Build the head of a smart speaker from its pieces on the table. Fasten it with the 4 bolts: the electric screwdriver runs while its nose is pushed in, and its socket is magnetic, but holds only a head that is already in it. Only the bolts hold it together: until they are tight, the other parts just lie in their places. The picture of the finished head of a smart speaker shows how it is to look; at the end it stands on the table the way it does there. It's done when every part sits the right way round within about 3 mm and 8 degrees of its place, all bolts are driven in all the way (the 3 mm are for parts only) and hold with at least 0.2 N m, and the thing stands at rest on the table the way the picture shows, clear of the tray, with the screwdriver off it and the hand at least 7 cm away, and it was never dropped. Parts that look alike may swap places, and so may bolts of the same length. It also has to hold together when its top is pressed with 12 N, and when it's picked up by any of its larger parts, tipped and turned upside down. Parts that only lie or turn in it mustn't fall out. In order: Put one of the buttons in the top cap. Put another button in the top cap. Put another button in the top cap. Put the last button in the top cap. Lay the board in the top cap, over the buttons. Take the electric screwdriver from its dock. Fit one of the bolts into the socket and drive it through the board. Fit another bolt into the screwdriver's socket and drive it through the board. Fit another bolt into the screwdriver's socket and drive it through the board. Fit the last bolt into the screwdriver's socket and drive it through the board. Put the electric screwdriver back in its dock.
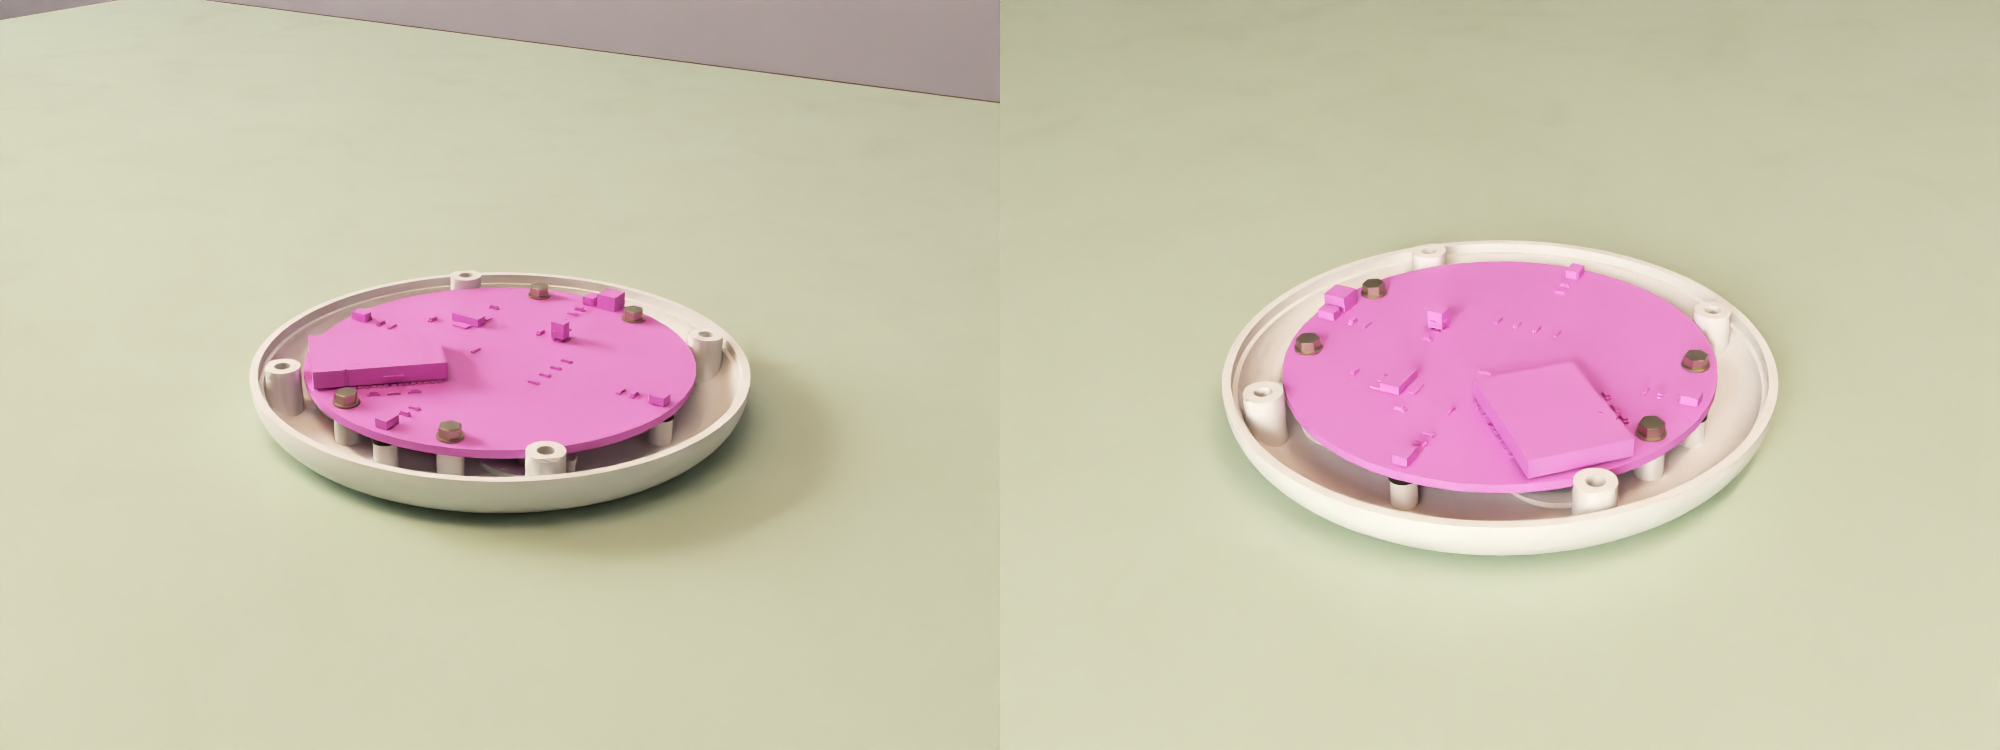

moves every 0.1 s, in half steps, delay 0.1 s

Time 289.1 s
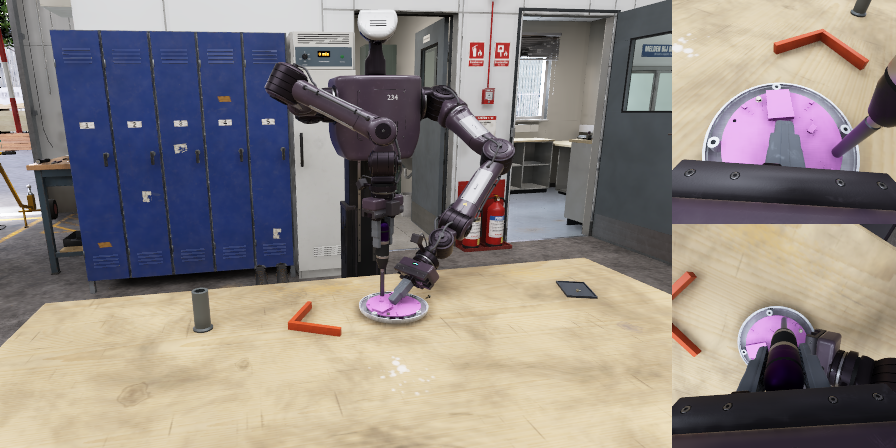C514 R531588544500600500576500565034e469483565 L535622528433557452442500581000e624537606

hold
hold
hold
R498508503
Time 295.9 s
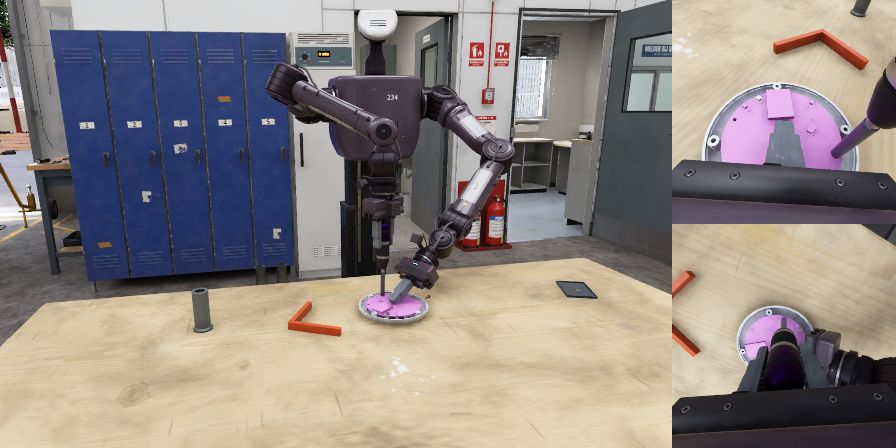C514 R531588544500600500576500565034e470483565 L535622528433557452442500581000e624537606

hold
hold
hold
hold
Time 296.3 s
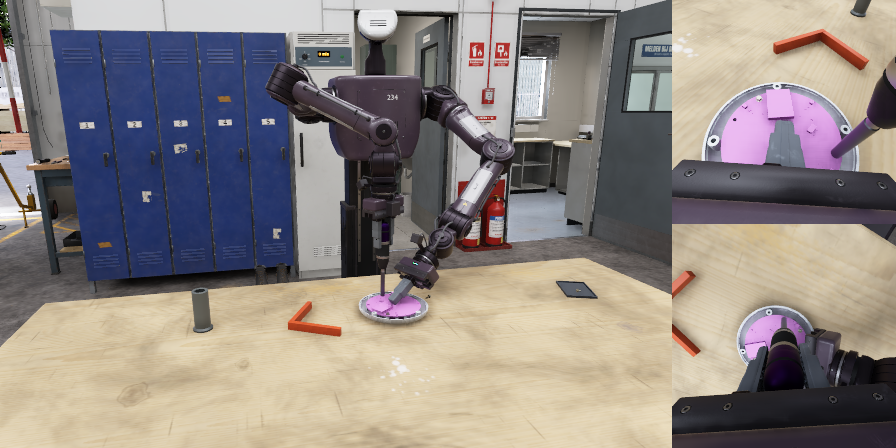C514 R531588544500600500576500565034e470483565 L535622528433557452442500581000e624537606

hold
hold
hold
hold
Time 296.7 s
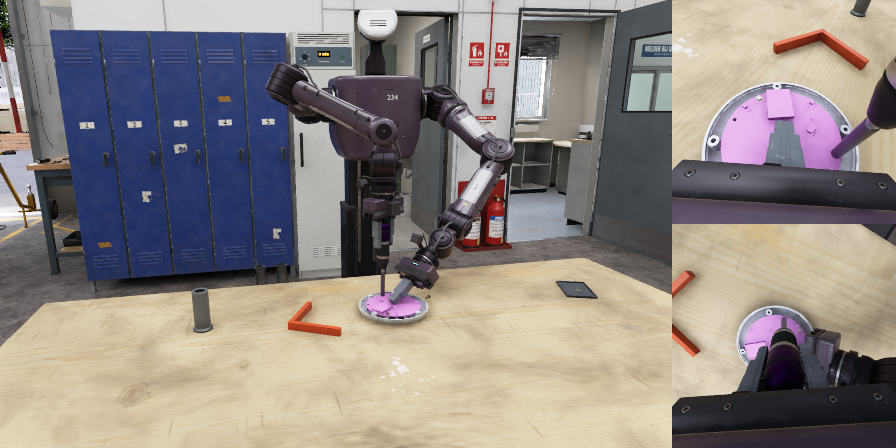C514 R531588544500600500576500565034e470483565 L535622528433557452442500581000e624537606

hold
hold
hold
hold
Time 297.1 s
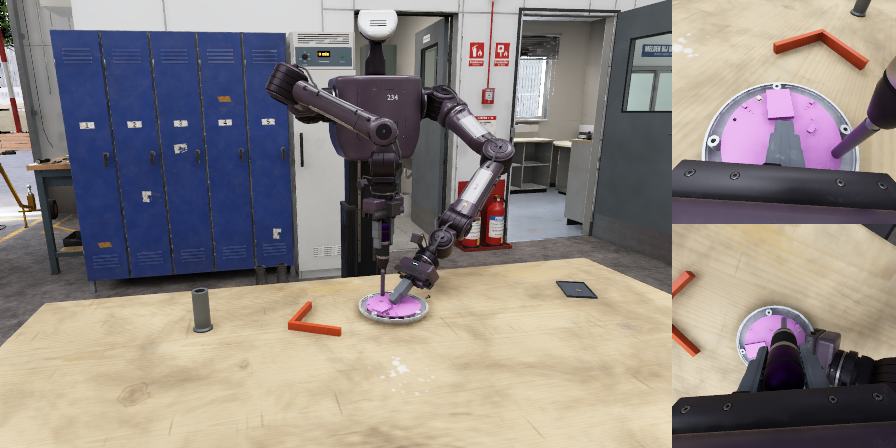C514 R531588544500600500576500565034e470483565 L535622528433557452442500581000e624537606

hold
R496512505
R495510503
hold
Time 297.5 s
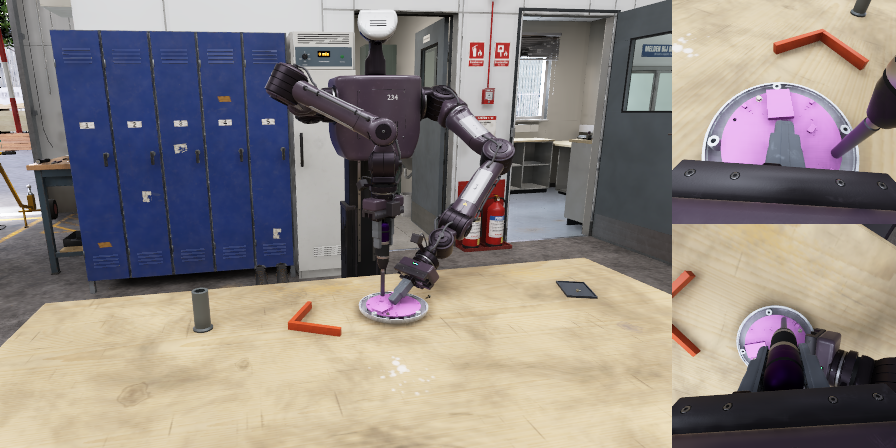C514 R531588544500600499576500565033e469483565 L535622528433557452442500581000e624537606

hold
hold
hold
hold
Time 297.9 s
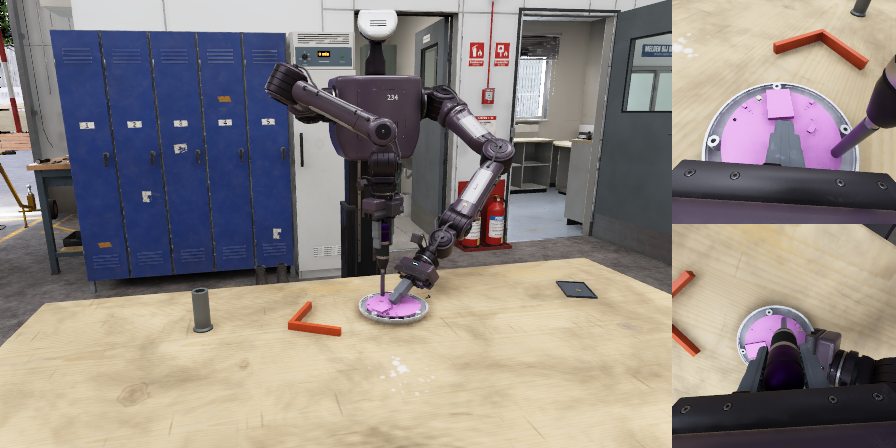C514 R531588544500600500576500565034e469483565 L535622528433557452442500581000e624537606

hold
R498510503
hold
hold
